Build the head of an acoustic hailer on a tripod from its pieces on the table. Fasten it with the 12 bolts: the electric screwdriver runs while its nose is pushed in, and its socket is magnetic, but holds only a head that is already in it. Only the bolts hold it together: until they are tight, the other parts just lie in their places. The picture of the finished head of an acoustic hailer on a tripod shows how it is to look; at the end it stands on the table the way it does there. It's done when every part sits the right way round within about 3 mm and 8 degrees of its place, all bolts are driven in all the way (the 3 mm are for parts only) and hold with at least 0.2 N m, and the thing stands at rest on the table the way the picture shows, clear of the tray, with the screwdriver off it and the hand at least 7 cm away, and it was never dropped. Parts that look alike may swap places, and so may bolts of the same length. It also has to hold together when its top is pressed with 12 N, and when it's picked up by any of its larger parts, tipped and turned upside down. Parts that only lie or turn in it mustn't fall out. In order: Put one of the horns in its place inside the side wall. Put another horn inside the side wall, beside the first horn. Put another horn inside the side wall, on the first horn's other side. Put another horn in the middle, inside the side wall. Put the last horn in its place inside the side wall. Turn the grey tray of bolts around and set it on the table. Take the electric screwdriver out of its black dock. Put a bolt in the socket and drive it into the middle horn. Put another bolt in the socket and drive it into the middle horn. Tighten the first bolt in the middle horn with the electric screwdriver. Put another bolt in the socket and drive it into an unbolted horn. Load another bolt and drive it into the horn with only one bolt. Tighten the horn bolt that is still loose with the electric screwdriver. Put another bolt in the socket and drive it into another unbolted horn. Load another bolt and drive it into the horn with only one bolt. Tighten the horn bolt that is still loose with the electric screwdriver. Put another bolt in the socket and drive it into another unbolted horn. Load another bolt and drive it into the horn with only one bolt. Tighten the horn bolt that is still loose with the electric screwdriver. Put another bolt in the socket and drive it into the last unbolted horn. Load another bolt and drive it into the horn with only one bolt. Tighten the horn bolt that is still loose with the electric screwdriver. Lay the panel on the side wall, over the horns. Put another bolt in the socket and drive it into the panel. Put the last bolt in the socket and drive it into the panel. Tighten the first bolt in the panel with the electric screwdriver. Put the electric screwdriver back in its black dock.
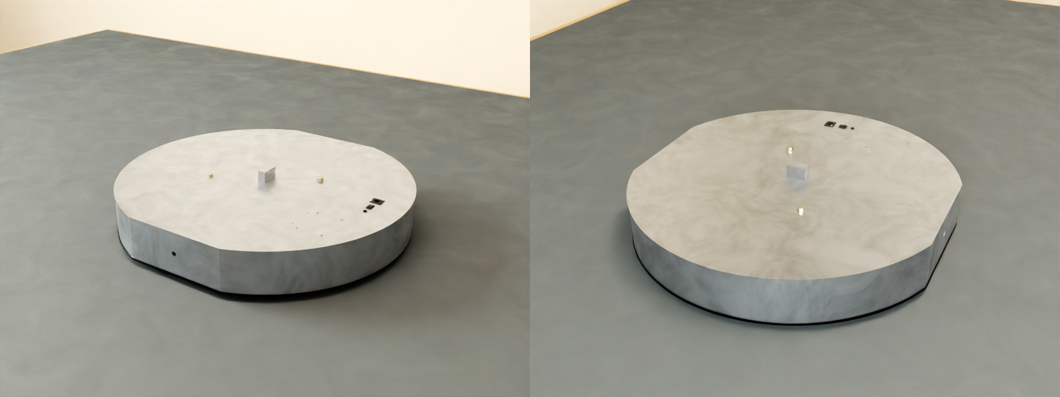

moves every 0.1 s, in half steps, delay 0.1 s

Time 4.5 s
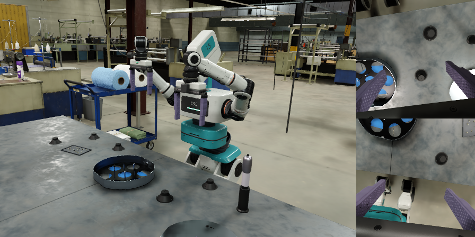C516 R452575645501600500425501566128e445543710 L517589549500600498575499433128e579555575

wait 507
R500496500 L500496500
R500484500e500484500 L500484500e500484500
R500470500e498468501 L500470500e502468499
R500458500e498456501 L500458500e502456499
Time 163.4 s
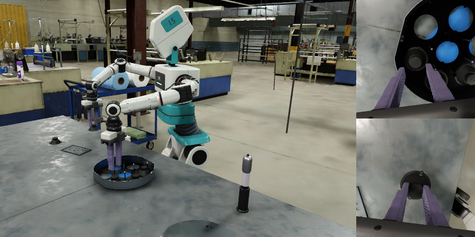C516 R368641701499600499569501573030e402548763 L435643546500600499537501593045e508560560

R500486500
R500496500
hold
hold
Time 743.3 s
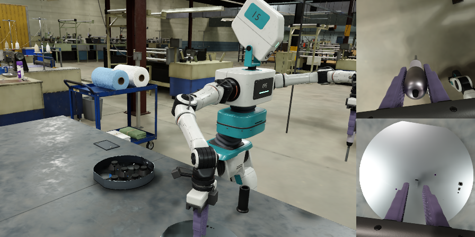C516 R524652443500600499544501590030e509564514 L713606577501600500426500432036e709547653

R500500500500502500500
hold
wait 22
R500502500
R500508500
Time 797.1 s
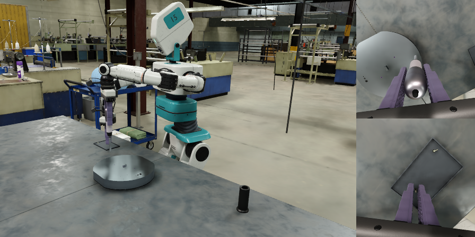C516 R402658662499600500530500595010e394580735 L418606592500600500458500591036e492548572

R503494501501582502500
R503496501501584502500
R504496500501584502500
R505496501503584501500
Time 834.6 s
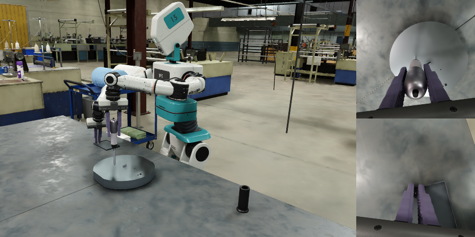C516 R381663676484594531590501543009e396579727 L429615574499600499595501533036e504557566

hold
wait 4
L497502499
L496500498
L495500496
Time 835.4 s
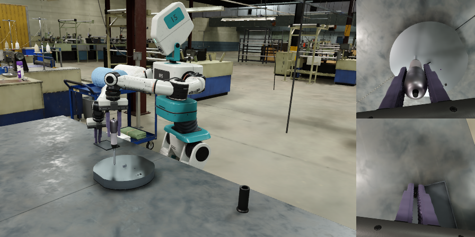C516 R381663676484594531590501543009e396579727 L429615574500600499595501533036e504557566

L495500496
L495500496
L498498501
L502498503
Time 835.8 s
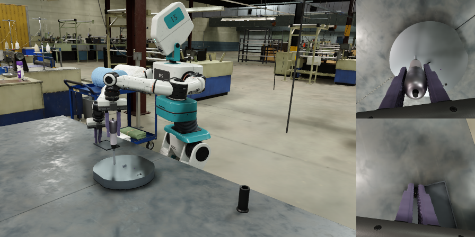C516 R381663676484594531590501543009e396579727 L429615574500600499595501533036e503557566

hold
hold
hold
hold
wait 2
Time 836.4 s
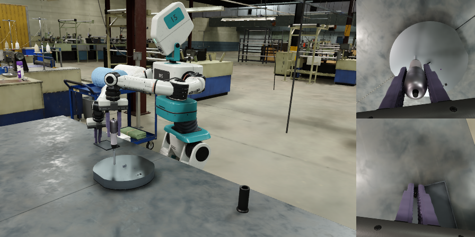C516 R381663676485594531590501543009e396579727 L429615574499600499595501533036e504557566

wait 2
L499502503
L499504503
L500506500
L500508500
hold
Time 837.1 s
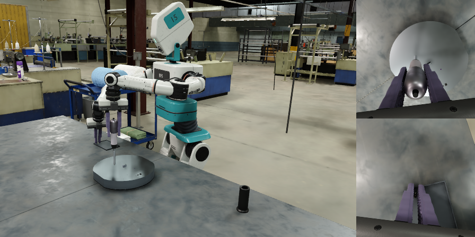C516 R381663676484594531590501543009e396579727 L429615574499600498595501532036e504557566

L500508500
hold
hold
hold
hold
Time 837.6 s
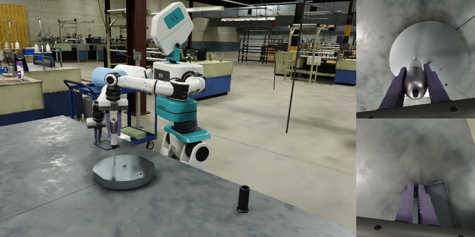C516 R381663676484594531590501543009e396579727 L429616574499600498595501532036e504557566

hold
hold
hold
hold
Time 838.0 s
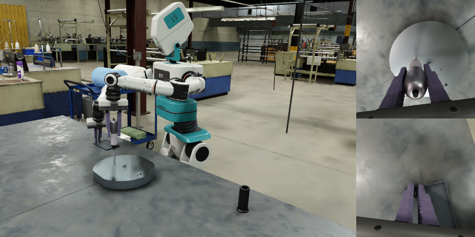C516 R381663676484594531590501543009e396579727 L429616574499600498595501533036e504557566

L498502501
L498500501
L498500501
hold
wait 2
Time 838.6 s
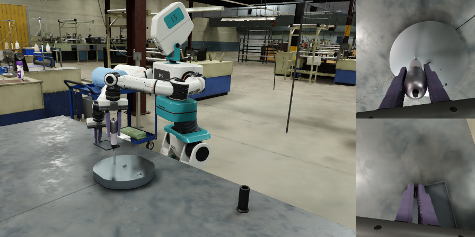C516 R381663676484594531590501543009e396579727 L429615574499600498595501533036e504557566

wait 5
L500502500
L500504500
L500508500
L498512501
hold
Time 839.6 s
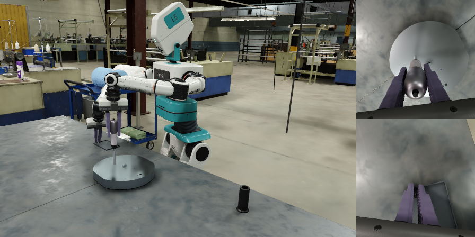C516 R381663676484594531590501543009e396579727 L429616574499600498595501533036e504557566

hold
hold
hold
hold
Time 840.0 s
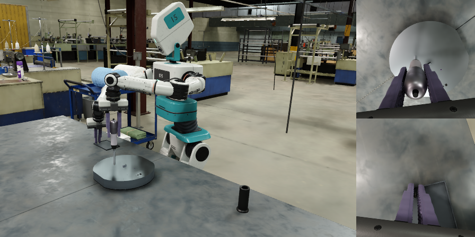C516 R381663676484594531590501543009e396579727 L429616574499600498595501533036e504557566

hold
hold
hold
hold
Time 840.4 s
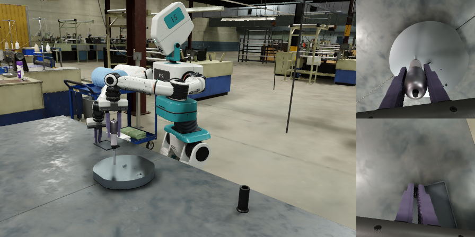C516 R381663676484594531590501543009e396579727 L429616574499600498595501533036e504557566

hold
L500500500
L501498502
L501498502
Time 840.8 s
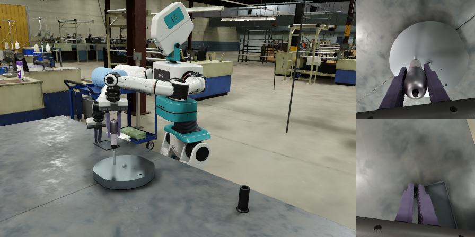C516 R381663676484594531590501543009e396579727 L430616574499600498595502533036e504557566

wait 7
R503506501499500498497
hold
hold
R502506499499498498508
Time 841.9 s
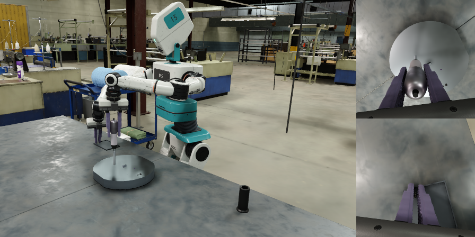C516 R381663676485594531590501543003e396579727 L430616574499600498595502533036e504557566

R503506501500500500497
R503504501500500500500
R500504500500498500497
hold
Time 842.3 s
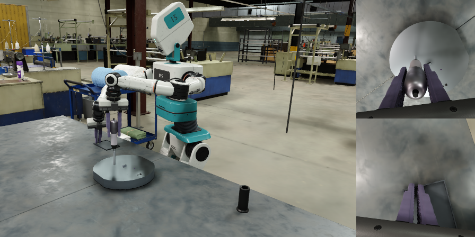C516 R381663676485594531590501543002e396579727 L430616574499600498595502533036e504557566

hold
hold
hold
hold
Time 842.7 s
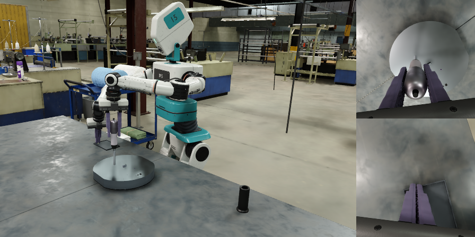C516 R381663676484594531590501544002e396579727 L430616574499600498595502533036e504557566

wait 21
R501502502 L498498501
R501496502 L498492501
R503488498499500498500 L498482501
R507476491493498497500 L501462502
R518470480487492494500 L500450504
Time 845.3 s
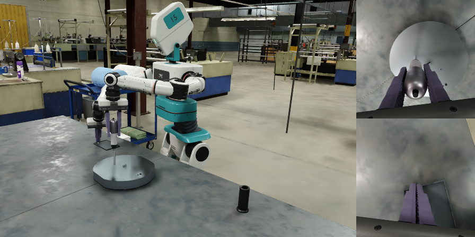C516 R382661675485594530590500544002e395578729 L429613574499600499595501532036e504556566

R534470463478486487500 L498444515500500500500
R551470449467482480500 L499448533
R567472437459476473500 L503458552e491476505
R578476428453474468500 L506472569
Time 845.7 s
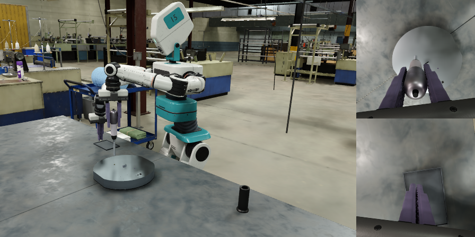C516 R390654666494599509584500554002e394577736 L429602579499600499594501533036e502551567

R581478424452474463500 L507482582
R582480423453476460500 L507488591
R584484422455482459500 L505490595
R584488422454488458500 L505492595
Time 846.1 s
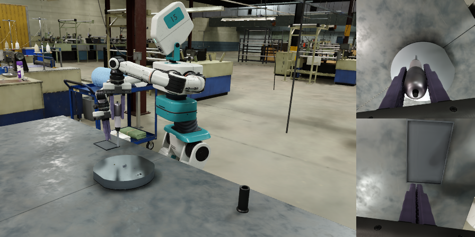C516 R409649650522594475573501569002e395584741 L431599598499600499595501533036e498549569

R586492421455492455500 L507494594
R582494426458494457500 L505494587
R572496434463496461500 L505494579
R555496448470498469500 L505494562e474486518
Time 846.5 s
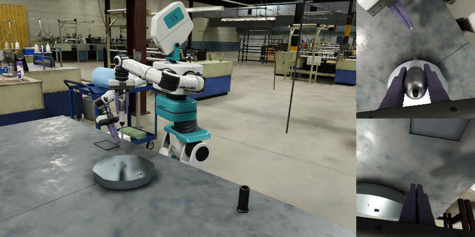C516 R426647633551570451568501573002e402598740 L432598617499600499595501533036e490548573

R538496466479498480500 L504496542
R523498480488500488500 L503496524
hold
R502500499499500498500 L501498502
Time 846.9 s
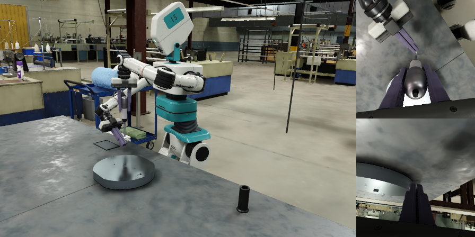C516 R434646626560555443568502573002e405604738 L433597626499600500594501533036e488546575

R500500500
hold
hold
R500500500500500500497
hold
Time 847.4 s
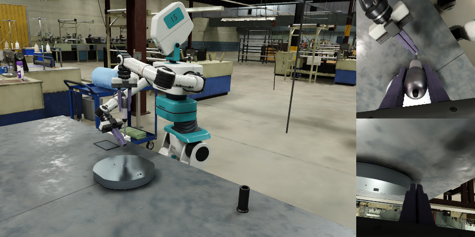C516 R433646626561555443568502573002e405604738 L433597626499600500595501533036e488546575

hold
R500500500500500500504
hold
hold
hold
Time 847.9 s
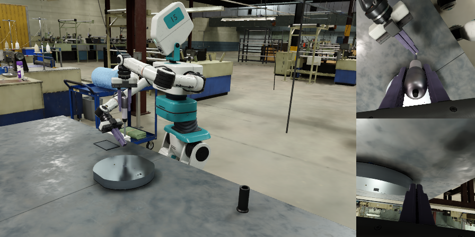C516 R433646626561555443568502573002e405604738 L433597626499600500595501533036e488546575

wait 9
R501500502500500500490
hold
R500500500
hold
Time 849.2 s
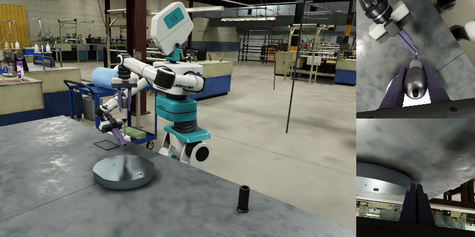C516 R433646626561555443568502573002e405604738 L433597626499600500595501533036e488546575

hold
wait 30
L501500502
L501508502
L501518502
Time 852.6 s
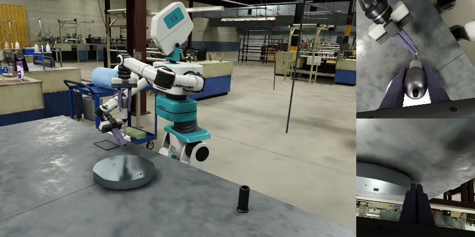C516 R433646626561555443568502573002e405604738 L433598626499600500595501533036e488546575

L503528501
L504530502
L504524502
L503516501
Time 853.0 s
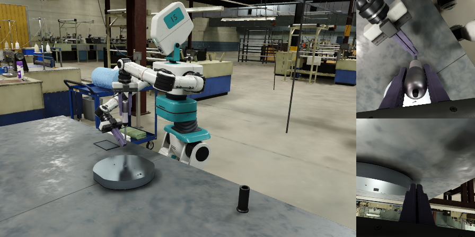C516 R433646626561555443568502573002e405604738 L434604626499600500595501532036e488550574

L502510499
L499506498500498500500
R500498500 L496502498500492500500
L497500499500488500500
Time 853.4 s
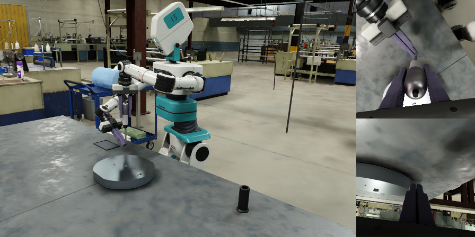C516 R433647626561555443568502573002e405604738 L434606626499600500594501535036e488551574

L504500502500488500500
L505500504500486500500
L500500504500486500500
L495500503500486500500
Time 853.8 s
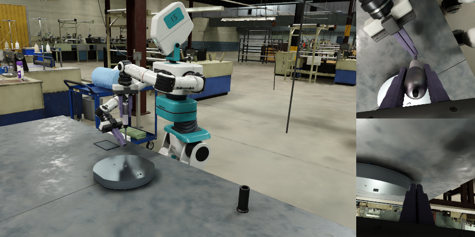C516 R433646626561555443568502573002e405604738 L434606627499600500590501544036e488550574

L496500498500486500500
L502500496500486500500
L505500501500486500500
L503502505500488500500
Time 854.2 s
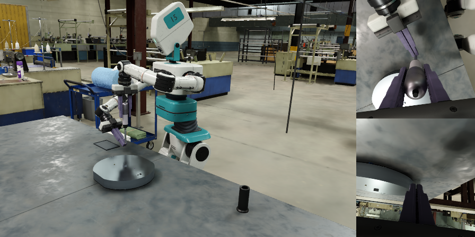C516 R434646626561555443568502574002e405604738 L434606626499600500584501554036e488550574

L495500503499488498500
L495500499499486498500
L501500497500486500500
L505502497501478502500
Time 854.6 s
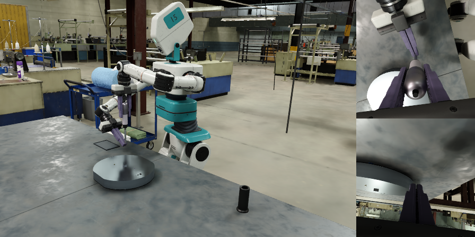C516 R433646626561555443568502573002e405604738 L433606627499600500578501562036e488550574

L503502498500454500500
L498502501499434498500
L498502501499426498500e499488503
L500502500500422500500
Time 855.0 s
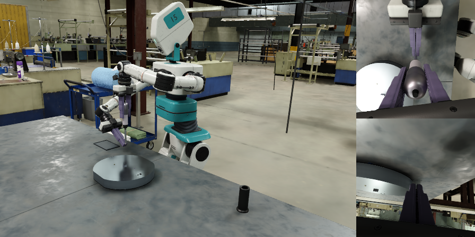C516 R434646626561555443568502574002e405604738 L433607626499600500544501590036e488549574

L501500497500422500500
L501500497500422500500
L501500497500422500500
L502498499500424500500
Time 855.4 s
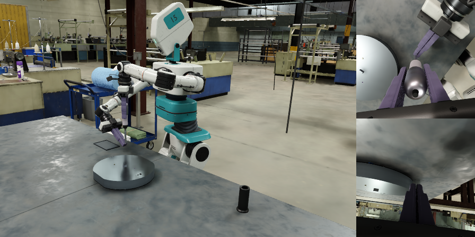C516 R433646626561555443568502573002e405604738 L432607626499600500479500598036e489547574

L502500499500424500500
L502500499500444500500
L500500500499488498500
L500500500499516498500
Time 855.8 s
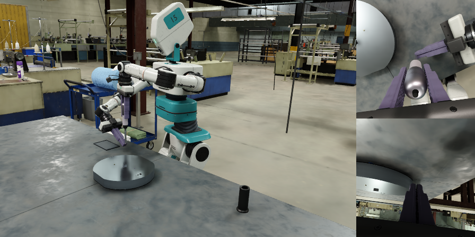C516 R433646626561555443568502573002e405604738 L432606625499600500454500589036e489546574

L500500500500514500500
L500500500500506500500
hold
hold
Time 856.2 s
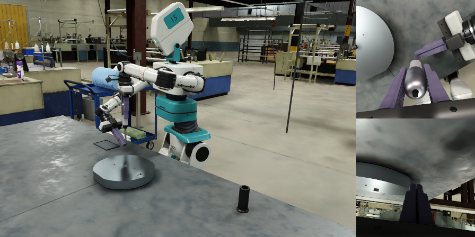C516 R433646626561555443568502573002e405604738 L432607625499600500458500591036e489547574

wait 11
R500500500500500500520
hold
hold
hold
hold
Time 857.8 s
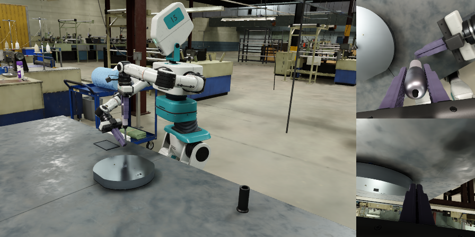C516 R433646626561555443568502573014e405604738 L432607625499600500458500591036e489547574

hold
hold
hold
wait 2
R499500503 L500496500
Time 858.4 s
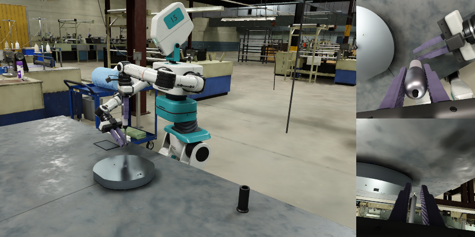C516 R433646626561555443568502573022e405604738 L432607625499600500458500591036e489547574

R496500505 L502490499
R492500510 L504484495
R482498517502500503500 L506480483
R471494529507502508504 L512482465e527490486
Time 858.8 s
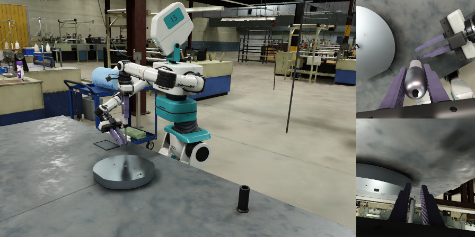C516 R431646628560556443568502573022e405603740 L433604623499600500458500591036e491546574

R460488542513506513500 L519484447
R452482556518510519503 L528490430
R446474569526514524500 L534496417
R439470578531514528500 L538498408
